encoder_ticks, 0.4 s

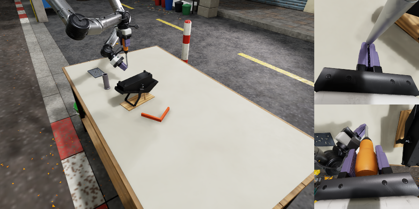R joints 49 12 -87 101 50 -91 11, 362 47 306, 0 1 -100, 97 -24 0, 37. L joints 20 15 -90 82 -28 -79 109, 343 44 123, 73 16 -66, 21 -98 0, 2. Torso joints 636. Base. Camera 1166 -1004 788, -37 70 -61, 88 47 0
2607,2180,1057,3192,2613,1014,2176,37,2271,2224,1024,2982,1728,1154,3286,2,636,0,0,2048

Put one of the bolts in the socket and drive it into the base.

2607,2180,1056,3192,2613,1014,2175,0,2259,2203,1049,2968,1726,1115,3306,0,636,0,0,2048
